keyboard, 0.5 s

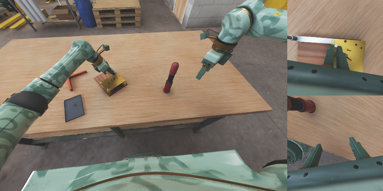R 287 327 340, 0 100 1, 74 0 68, 70. L -200 443 459, 35 91 24, 57 -1 -82, 8. Base. Camera 510, 0 84 54, 100 0 0

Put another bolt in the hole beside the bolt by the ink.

L> a1 f6 s1 i2 e3 x8
